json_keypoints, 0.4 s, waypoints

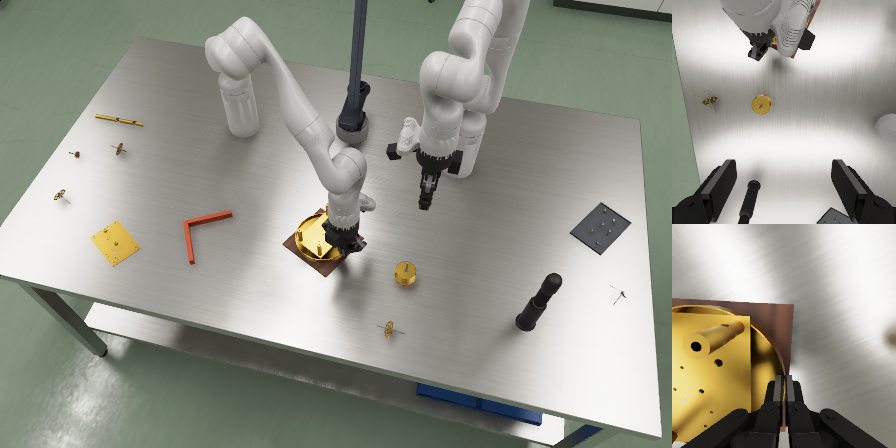R 439 83 45, 0 0 -100, 39 92 0, 2. L 400 260 301, 0 0 -100, -100 0 0, 85. Camera 1139 258 1235, -54 -15 -83, -25 97 -1
{"right": {"points": [438.4, 83.0, 165.1, 434.2, 73.3, 45.1, 442.9, 93.5, 45.2]}, "left": {"points": [399.9, 260.2, 420.8, 347.1, 260.5, 300.8, 452.5, 260.3, 300.8]}}

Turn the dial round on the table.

{"right": {"points": [404.6, 82.2, 165.1, 405.0, 72.4, 45.1, 403.7, 92.3, 45.1]}, "left": {"points": [399.9, 260.2, 420.9, 347.1, 260.5, 300.9, 452.5, 260.3, 300.8]}}
